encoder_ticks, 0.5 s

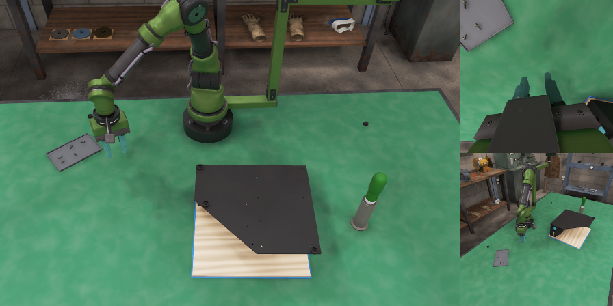R joints 11 18 -51 122 5 56 71, 189 -276 97, 0 0 -100, -36 93 0, 34. Camera 1041 -29 1005, -67 7 -74, 8 100 3
2172,2254,1472,3439,2100,2680,2851,34

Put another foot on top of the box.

2377,2368,1416,3425,2250,2670,2899,34
